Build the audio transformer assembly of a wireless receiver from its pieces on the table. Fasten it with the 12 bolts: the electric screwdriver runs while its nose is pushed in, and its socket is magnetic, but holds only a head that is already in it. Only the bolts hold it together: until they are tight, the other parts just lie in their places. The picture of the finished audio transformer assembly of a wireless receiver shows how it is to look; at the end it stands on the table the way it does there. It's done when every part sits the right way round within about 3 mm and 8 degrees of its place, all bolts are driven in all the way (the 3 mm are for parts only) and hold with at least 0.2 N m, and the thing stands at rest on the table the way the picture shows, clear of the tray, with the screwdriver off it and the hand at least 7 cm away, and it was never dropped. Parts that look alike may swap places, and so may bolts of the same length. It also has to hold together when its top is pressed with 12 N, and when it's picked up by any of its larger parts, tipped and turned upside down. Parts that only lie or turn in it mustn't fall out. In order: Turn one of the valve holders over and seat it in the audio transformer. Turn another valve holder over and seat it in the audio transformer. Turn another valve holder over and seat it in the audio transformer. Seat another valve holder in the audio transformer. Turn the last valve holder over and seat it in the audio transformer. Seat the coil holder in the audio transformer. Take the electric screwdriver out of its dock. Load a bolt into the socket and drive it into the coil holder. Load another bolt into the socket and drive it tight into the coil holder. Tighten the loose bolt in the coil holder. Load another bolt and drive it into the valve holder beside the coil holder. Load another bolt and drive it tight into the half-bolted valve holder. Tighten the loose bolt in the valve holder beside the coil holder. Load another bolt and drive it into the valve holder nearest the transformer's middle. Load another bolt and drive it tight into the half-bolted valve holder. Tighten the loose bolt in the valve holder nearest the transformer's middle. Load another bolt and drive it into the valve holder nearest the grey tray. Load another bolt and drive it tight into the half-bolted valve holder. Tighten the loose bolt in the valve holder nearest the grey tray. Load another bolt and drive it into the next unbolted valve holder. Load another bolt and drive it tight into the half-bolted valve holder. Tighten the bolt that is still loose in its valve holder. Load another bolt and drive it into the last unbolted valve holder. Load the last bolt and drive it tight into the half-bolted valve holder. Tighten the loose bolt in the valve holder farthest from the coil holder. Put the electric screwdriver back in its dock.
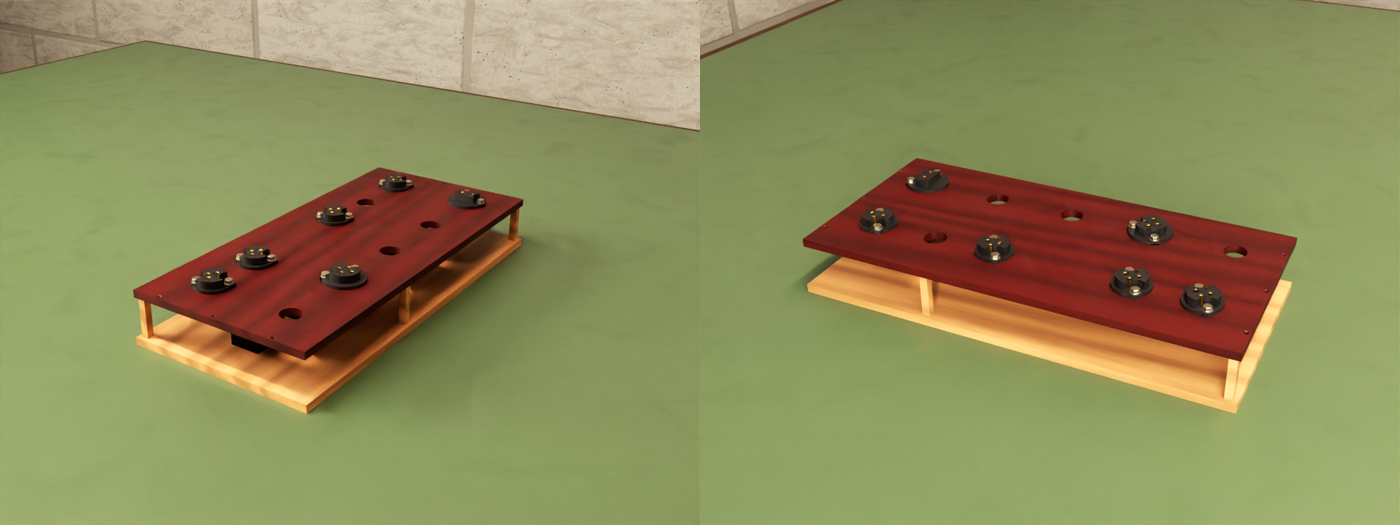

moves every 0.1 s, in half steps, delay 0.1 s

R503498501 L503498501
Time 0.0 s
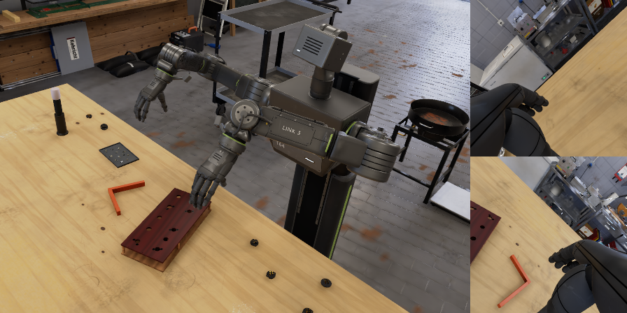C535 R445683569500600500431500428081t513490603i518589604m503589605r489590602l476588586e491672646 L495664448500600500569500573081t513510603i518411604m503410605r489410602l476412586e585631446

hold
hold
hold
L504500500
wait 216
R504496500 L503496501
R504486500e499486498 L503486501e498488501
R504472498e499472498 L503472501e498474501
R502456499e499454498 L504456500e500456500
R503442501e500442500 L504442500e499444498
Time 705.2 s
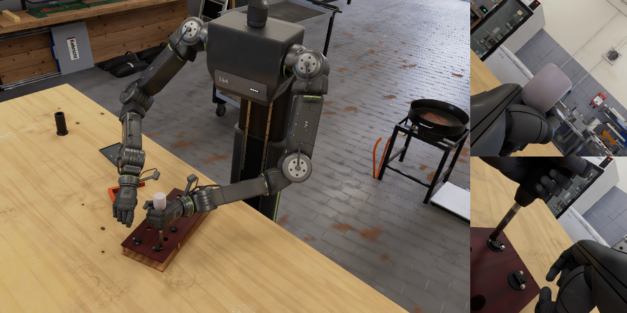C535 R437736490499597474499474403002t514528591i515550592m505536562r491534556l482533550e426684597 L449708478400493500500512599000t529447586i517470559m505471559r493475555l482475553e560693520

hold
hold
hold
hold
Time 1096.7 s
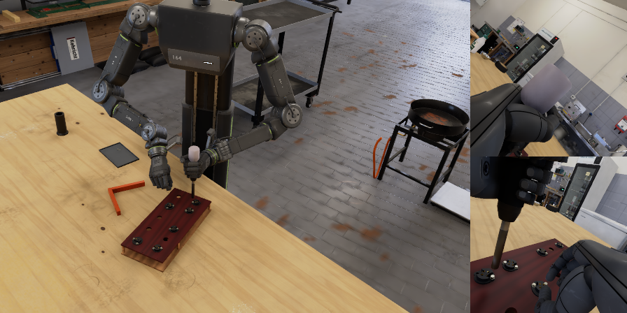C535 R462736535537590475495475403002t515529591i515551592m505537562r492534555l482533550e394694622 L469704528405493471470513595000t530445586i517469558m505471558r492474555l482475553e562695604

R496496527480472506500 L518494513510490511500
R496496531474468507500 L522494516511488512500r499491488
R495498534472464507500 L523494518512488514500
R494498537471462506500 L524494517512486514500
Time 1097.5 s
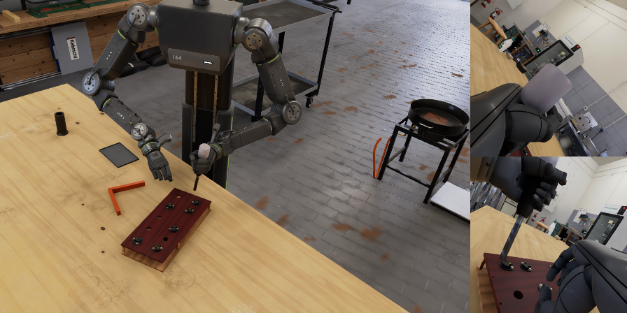C535 R461735544541585466530452418002t515529591i515551592m505537562r492534555l482533550e383690629 L476702531411484457458495590000t530445585i517469558m505471558r492474555l482475553e563697614

R491500540474460507500 L523492515513486516500m500492489r500491488
R491502540477460507500 L522492516513486516500
R488508542480458510500 L522494516512486514500
R484510544483458511500 L522494516514488513500
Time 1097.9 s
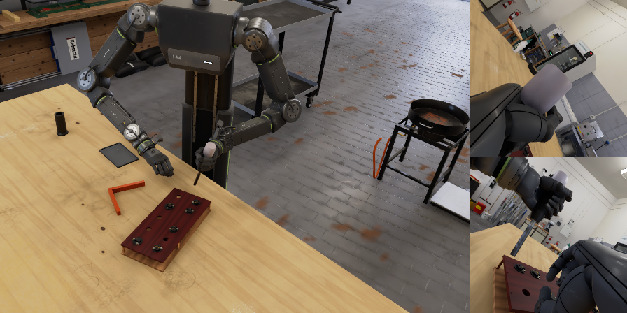C535 R460734551545581463550443435002t515529591i515551592m505537562r492534555l482533550e379687631 L480701534416479449452484586000t530445585i517469558m505471558r493474555l482475553e563697619

R483510545486456512500 L523496515514488515500r499491488e505498522
R481510546489456513500 L523494515513486516500i502492488
R482510548489456513500 L524494517513486516500
R482510548489456513500 L523492515513486516500
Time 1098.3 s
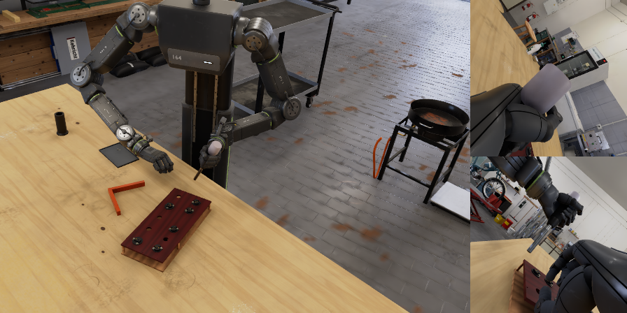C535 R457736558549581467568441455002t515529591i515551592m505537562r492534555l482533550e373682629 L484700536422477442448473581000t530445585i517469558m505471558r493474555l482475553e564697624

R482510548489456513500 L523492515514486515500
R484510547489456513500 L523492515514486515500t498497498m500492490
R482512548489456514500 L523494518513488516500
R477512548490454516500 L524500517513488516500
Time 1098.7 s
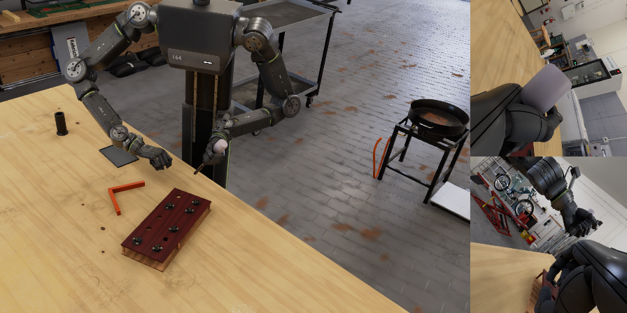C535 R455738565550582473579444475002t515529591i515551592m505537562r492534555l482533550e369677626 L488699537429475435445463575000t530445585i517469558m505471558r493474555l482475553e564697628

R473514548493456517500 L526508516513486516500
R467516549497456520500 L525518514514486515500i501491488
R462518549499456521500e489472479 L523528515514486515500
R460518550502456521500 L523534515512486514500t499497499r498491488
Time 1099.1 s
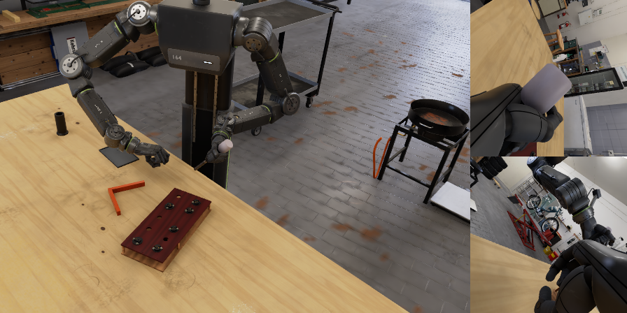C535 R450741574548586482588452503002t515529591i515551592m505537562r492534555l482533550e367672623 L493701540437474427443451566000t530445585i517469558m505471558r493474555l482475553e563696633

R460518550503458523500 L523538515512486514500
R459518551503458523500 L523538515514488515500
R457518551501458524500 L523536515514488515500m499492490
R457516551500458522500 L523536518514486515500
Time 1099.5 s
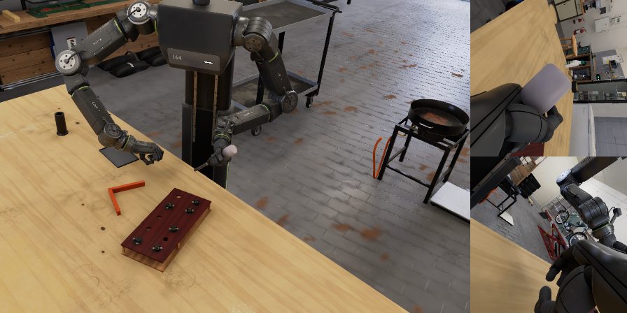C535 R444744582541591492590462522002t515529591i515551592m505537562r492534555l482533550e365667620 L496706542444474421443443559000t530445586i517469558m505471558r492474555l482475553e562696637

R456514550501458524500 L523536518514486515500
R456514550501458524500 L523536518514486515500r499491488
R453512549504460525500 L523536515514486515500
R449510544506460529500 L525536514514486515500m500492490
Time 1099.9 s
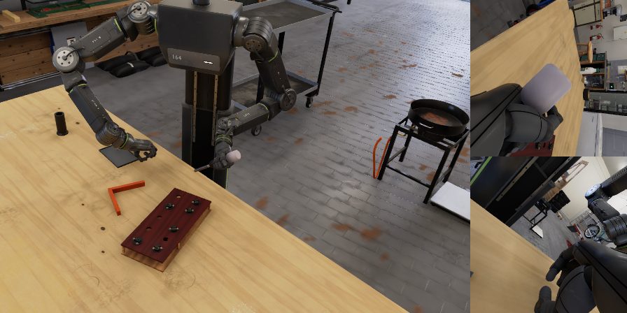C535 R435747592528596502585475546002t515529591i515551592m505537562r492534555l482533550e364663617 L501713544454476415445432549000t530446586i517469558m504471558r492474555l482475553e561696641

R445510542508462529500 L523538515514488515500t498496497
R445510537509464531500 L523538515514488515500
R445508537509464531500 L522536516514488515500
R444506540510464533500 L522534516514486515500t499496498
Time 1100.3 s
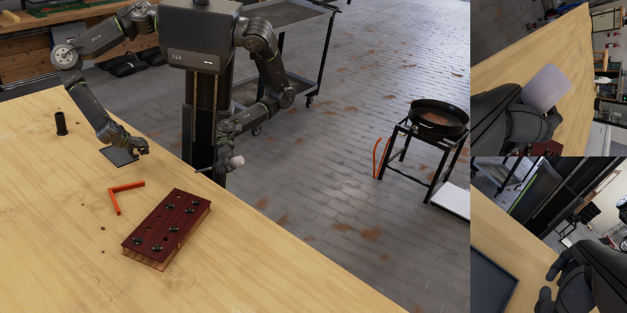C535 R425749600511599510576485564002t515529591i515551592m505537562r492534555l482533550e364660614 L505720546462479410448424539000t530445585i517469558m504471558r492474555l482475553e560695644

R442506541510464533500 L522534516514486515500
R442506541510466533500 L522534516514486518500r500491487
R442508541509466531500 L523534515513486516500
R445506537509466531500 L523534515514488515500
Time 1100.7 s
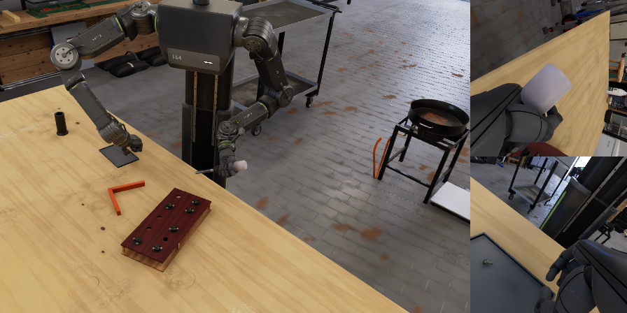C535 R414751607490598516563494578002t515529591i515551592m505537562r492534555l482533550e364658611 L509726549472483406453417529000t530445586i517469559m504471558r492474555l482475553e559695646

R450504535507470528500 L521532514514488513500
R460502527506476524500 L516524510510490511500m500492490
R472500519504482516500 L513516507508494507500
R485500510503490510500 Lr499491488
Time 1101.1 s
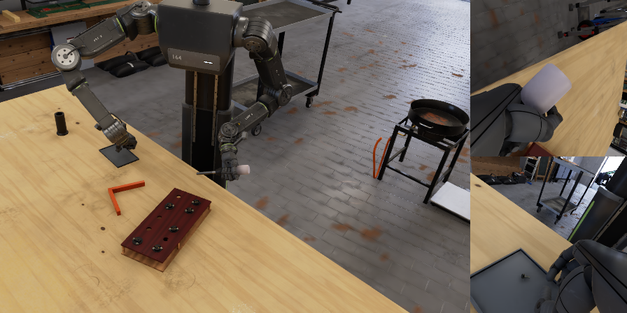C535 R404752613471594517549499587002t515529591i515551592m505537562r492534555l482533550e365657608 L513732551479487403458411521000t530445586i517469558m504471558r493474555l482475553e558694648

R494500505 L504502503504498503500
hold
hold
hold
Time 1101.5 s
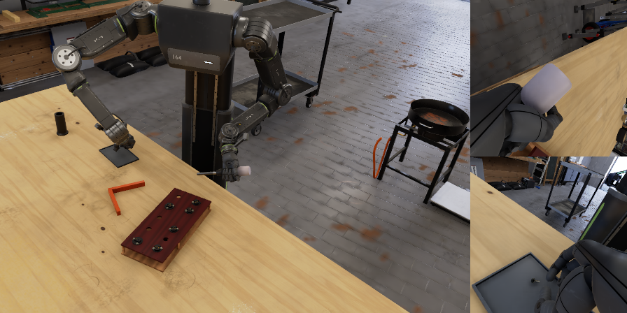C535 R402752614467593517545500589002t515529591i515551592m505537562r492534555l482533550e366657607 L514733551481489402460410518000t530445586i517469558m505471558r493474555l482475553e558694648

hold
Lr498491488
hold
hold
hold
Lr499491488
Li501492488
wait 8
R500500504
R497506513500498500500
R493512522500496500500
R491516527500494500500e501504502
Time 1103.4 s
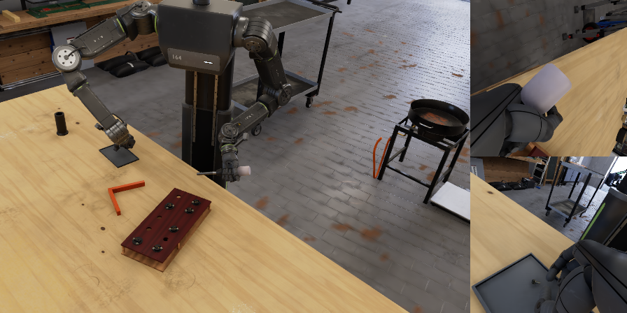C535 R402752615467593517544500590002t515529591i515551592m505537562r492534555l482533550e366657608 L514733551481489402460410518000t530445586i517469559m505471558r492474555l482475553e558694648

R491520527 Lr500491488
R497520520498496501500 Lt498496497
R499520512
R501516506
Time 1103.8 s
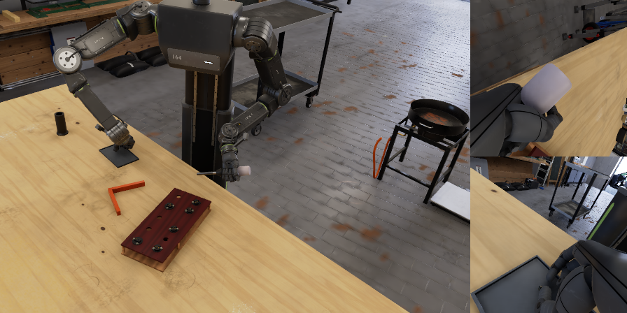C535 R401756619466593516542500591002t515529591i515551592m505537562r492534555l482533550e366659608 L514733551481489402460410518000t530445585i517469558m505471558r493474555l482475553e558694648

R500512504500500500500 Lr499491488
hold
R501504502
hold
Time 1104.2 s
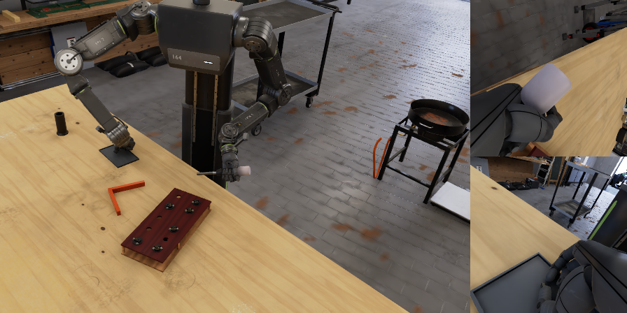C535 R401757619466593516542500591002t515529591i516550592m505537562r492534555l482533550e367660608 L514733551481489402460410518000t530445585i517469558m505471558r493474555l482475553e558694648

Rt500503500i500497500 Lt499497498
Rt500505500i500495500
R501504502 Lt499497499
Ri500495500
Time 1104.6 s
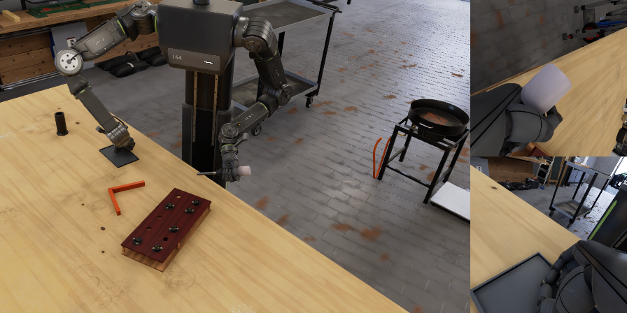C535 R401758619466593516542500591000t515532590i516547592m505537562r492534555l482533550e367660608 L514733551481489402460410518000t530445585i517469558m505471558r493474555l482475553e558694648

R500504500t499498500i499500500 Lr498491488
Rt499500500i500499500m500500499r500500499l500500499
Rm500500498r500500498l500500498
Ri500499500
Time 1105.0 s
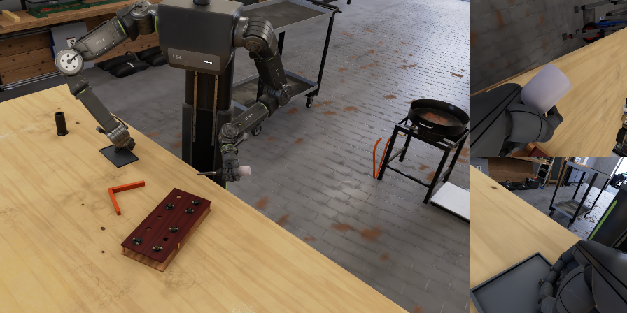C535 R401758619466593516542500591000t515533589i516545591m505537561r492534555l482533550e367660608 L514733551481489402460410518000t530445586i517469559m505471558r492474555l482475553e558694648

Rm500500498
Rr499500499l500501499 Lr499491488
R500502500
R500498500
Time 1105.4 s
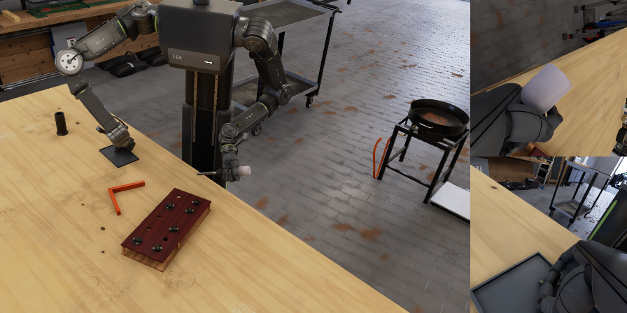C535 R401758619466593516542500591000t515533590i516545591m505537559r492534553l482533548e367660608 L514733551481489402460410518000t530445586i517469559m505471558r492474555l482475553e558694648

R500490500
R500482500
R501476502t500501500i500499500 Lt498496497
R501474502
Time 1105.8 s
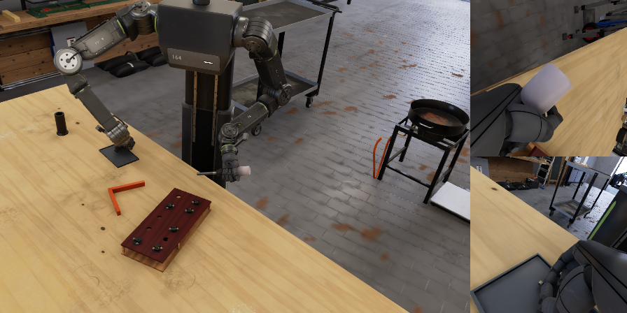C535 R401756619466593515542500591000t515533590i516544591m505537559r491534553l482534548e367660608 L514733551481489402460410518000t530445586i517469559m505471558r492474555l482475553e558694648

R502476504
R501484502i500498499
hold
hold
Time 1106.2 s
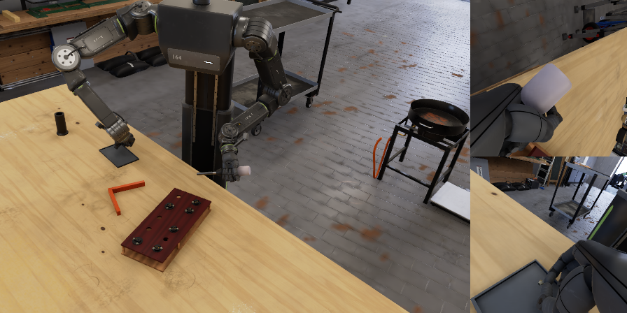C535 R401753619466593515542500591000t515533590i516544591m506537559r491534553l482534548e365657609 L514733551481489402460410518000t530445585i517469558m505471558r492474555l482475553e558694648

Lr500491488
hold
hold
Lt499497498
hold
hold
hold
Lr499491488
hold
hold
Lt499497499
Lr498491489
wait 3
Lr499491488
hold
Li501492487
hold
hold
Lt498496497
hold
hold
R503498501t500502499r500500499
R509494500498506496500m500500499l500500499 L499500503
R519490497496512493500 L499504503
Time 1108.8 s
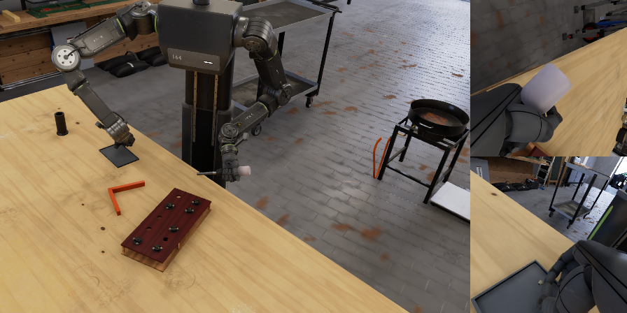C535 R401753619466593516542500591000t515533590i516544591m506537559r491534553l482534548e365657609 L514733551481489402460410518000t530445585i517469558m505471558r492474555l482475553e558694648

R534486492496522488500 L496510502
R545484488495530482500 L495514503t499497498r500491488
R554480483494536479500r500501500 L493516504501502502500
R558480481493538477500 L491516505
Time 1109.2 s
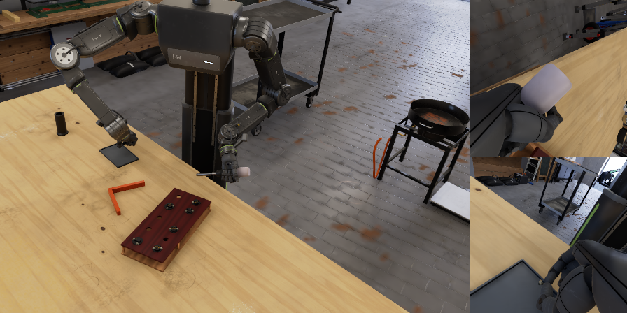C535 R406751617473595517551499586000t515533590i516544591m506537558r491534552l482534547e364656611 L513734551481489402460410518000t530445585i517469558m505471558r492474555l482475553e557695648

R558478481493540477500 L491516505r499491488
R558478481493540477500 L491518505
R558484481495542478500 L491518505503500501500
R557490480496542479500 L493516504
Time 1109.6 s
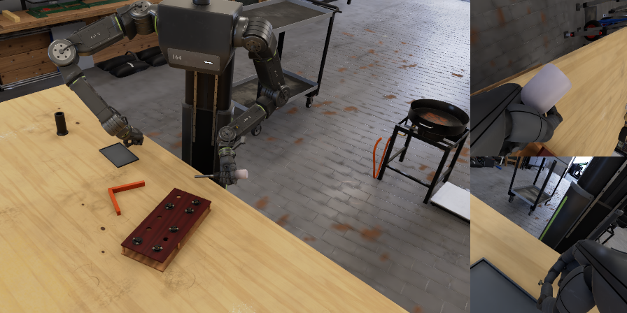C535 R416747614490598517569495572000t515533590i516544591m506537558r491535552l482534547e361656615 L511737551481488403461410519000t530445585i517469558m505471558r493474556l482475553e556696648

R555496481496544479500 L493514504
R554502479497544481500 L496514505
R553506477499544480500 L497510504
R553510477500544482500 L496506502t499497499
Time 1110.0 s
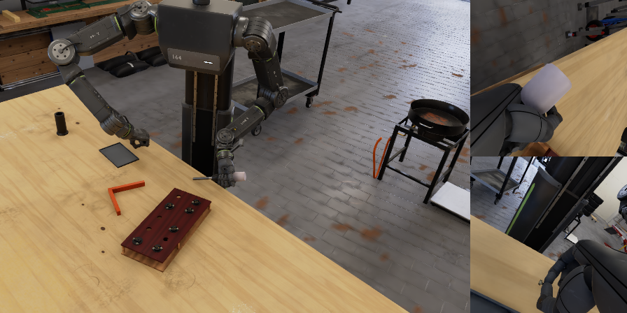C535 R426746610505599516584487553000t515533590i516544591m506537558r491535552l482534547e360657619 L510740552481489403461410518000t530445585i517469558m505471558r493474556l482475553e554696647

R553508477500544482500 L496504502
R551506476500544482500 L496502502
R547500474501546484500
R544498473503546485500 L499500503
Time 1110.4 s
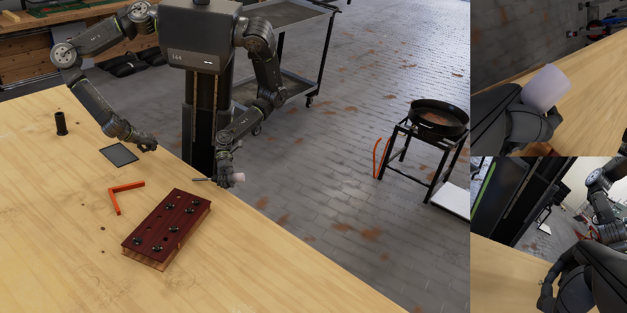C535 R434748607517597514592479534000t515533590i516544591m506537558r491535552l482534547e361662621 L509742552481489403461410518000t530445586i517469558m505471558r493474556l482475553e553697647

R542498472504546487500 L499502503
R542498472504546487500 L497502504r498491487
R544496471504546487500 Li502492488
R544494473505546488500 L497502504t499496497
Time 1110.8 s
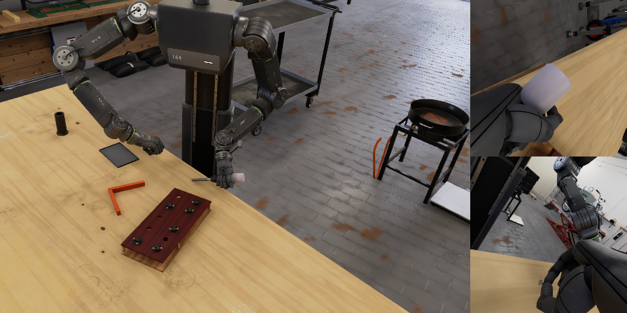C535 R442748602529595510595470509000t515533590i516544591m506537558r491535552l482534547e362665625 L509742552481489403461410518000t530446586i517469558m505471558r493474555l482475553e553697647

R544494473507546487500
R543496474507546487500
R536502475508546489500 L499502503
R532504475509544491500 Lr499491488
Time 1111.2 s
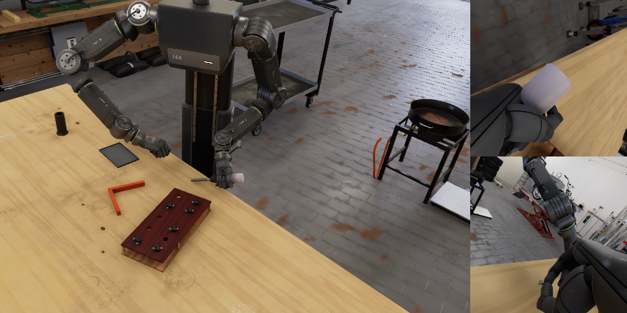C535 R450747596539592505591463479000t515533590i516544591m506537558r491535552l482534547e363670628 L508742552481489403461410518000t530445585i517469558m505471558r492474555l482475553e552697647

R529508474510544493500 L499502503
R528508472512546492500 L498502501i501491488
R528510472512546492500 L496502502
R527510475512546494500
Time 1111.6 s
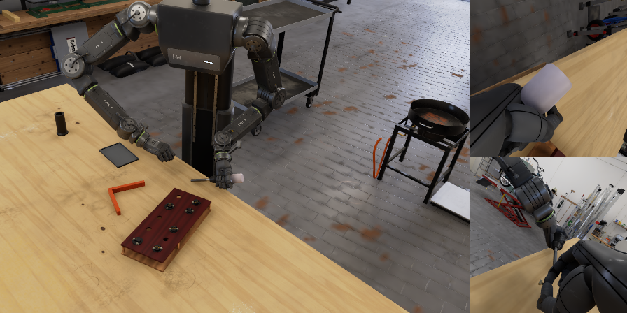C535 R455748591544590500580461455000t515533590i516544591m506537558r491535552l482534547e366675631 L508743552481489403461410518000t530445585i517469558m505471558r492474555l482475553e552697647

R526508476512546494500 L496500502
R526506476513546495500 L496500502
R524504476513544495500
R524504476514544497500 L496500502
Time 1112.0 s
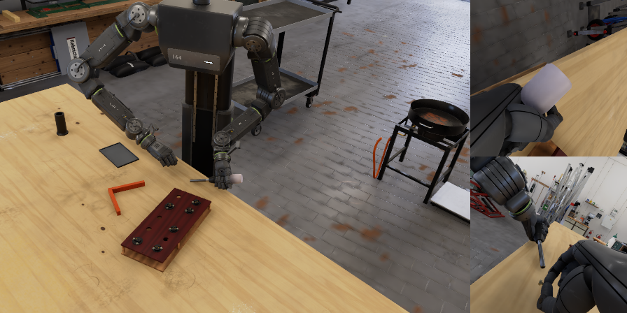C535 R460749586547588495564463433000t515533590i516544591m506537558r491535552l482534547e370680635 L507743552481489403461410518000t530445585i517469558m505471558r492474555l482475553e551698647

R523504479516544496500
R521502480517544498500 L498502501
R520500478517544498500 L498502501
R520500478518544500500 L496500502t498496498
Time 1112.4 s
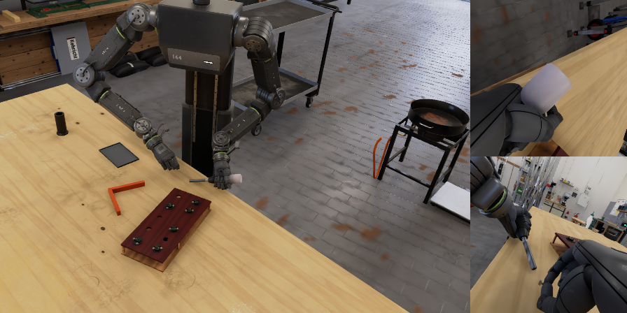C535 R463750582547588491543469416000t515533590i516544591m506537558r491535552l482534547e374685637 L507744552481489403461410518000t530445585i517469558m505471558r492474555l482475553e551698647

R519502481518544500500 L496500502r500491488
R517504485518544500500 L498502501
R516504487517542502500e536528500
R515504490520542503500 Lr499491488
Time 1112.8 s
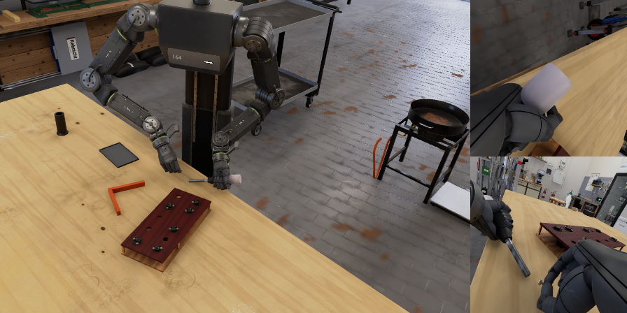C535 R466750578545589489520478404000t515534590i516544591m506537558r491535552l482534547e380690638 L506744552481489403461410518000t530445586i517469558m505471558r493474555l482475553e550698646

R515506490521540505500 L499500503
R515508490521540505500
R513508491521538505500
R512508492518536504500 L499498503
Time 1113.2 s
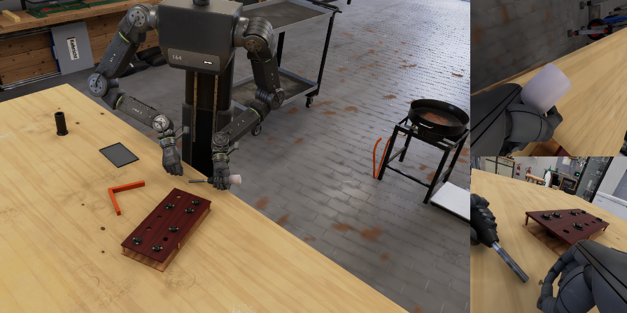C535 R469751576540591490497490401000t515534590i516544591m506537558r491535552l482534547e387694637 L506744552481489403461410518000t530445586i517469559m505471558r493474555l482475553e550698646

R511514495515528503500
R507518496510520502500 L496500502
R504522498
R500522500i500498499 L499502503
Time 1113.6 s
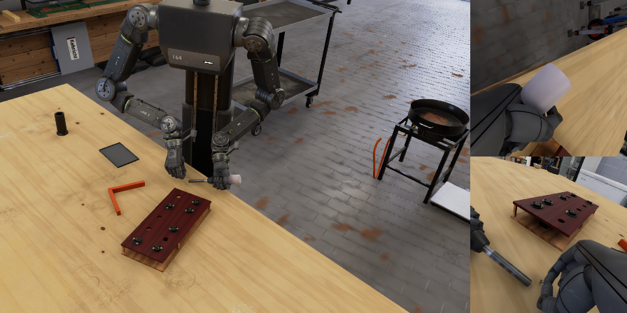C535 R470753575537592491480499402000t515534590i516544591m506537558r491535552l482534547e394698638 L506744552481489403461410518000t530445586i517469559m505471558r493474555l482475553e550698646

R501520502 Lt498497498i501492488
R501516502
R500510500 L499500503r498491488
R498506501 Lt499497498
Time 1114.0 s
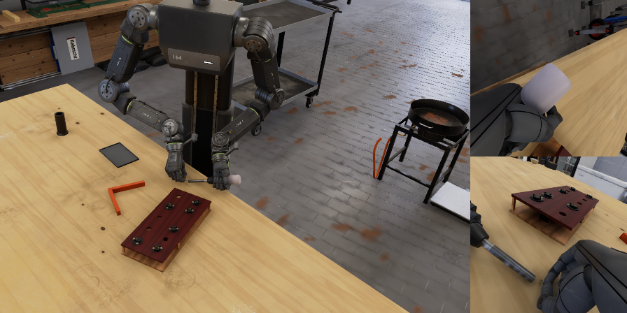C535 R471757575537593491477500403000t515534590i516544591m506537558r491535552l482534547e396699638 L506745553481489402461409518000t530445585i517469559m505471558r493474555l482475553e550698646

hold
hold
hold
Lr499491488
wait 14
Ri501497498
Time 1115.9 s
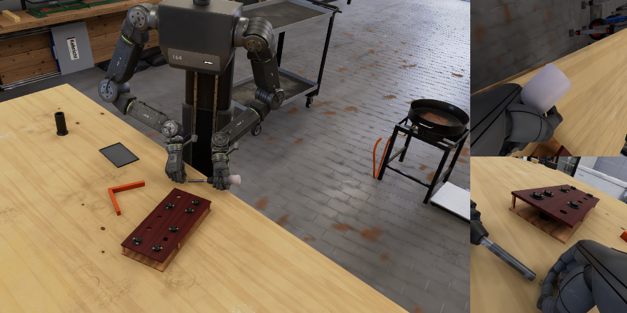C535 R470758575537593491477500403000t515534590i516544591m506537558r491535552l482534547e396699638 L506745553481489402462409517000t530445585i517469559m505471558r492474555l482475553e550698646

Rt501503499m500500499r500500498l501500499 L496498502
Rm500500498l500501498 L494496501i501492487
Ri500496498 L489498501
Rm500500498r500501498 L489498501r500491488
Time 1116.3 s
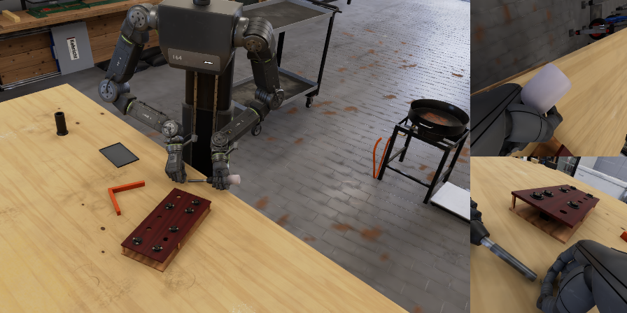C535 R470758575537593491477500403000t515534590i516543591m506537557r491535550l482534545e396699638 L505745553481489402461409518000t530445585i517469558m505471558r492474555l482475553e550698646

Rl500500499 L490500503499500498500
Rm500501498 L491500505
L491500505r499491488
L488500504
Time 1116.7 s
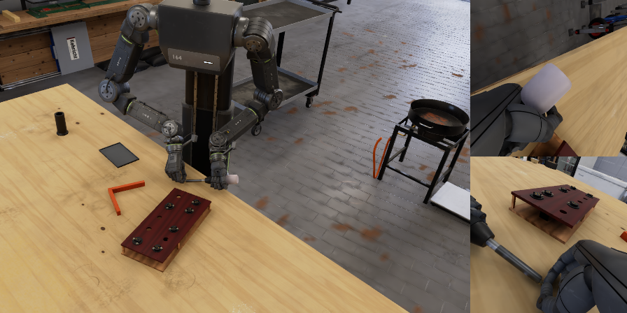C535 R470758575537593491477500403000t515534590i516543591m506537555r491535549l481534544e396699638 L504745553481489403461410518000t530445585i517469558m505471558r493474555l482475553e548699646

L488500504
L488500504
R503498501 L488500504
L488500504
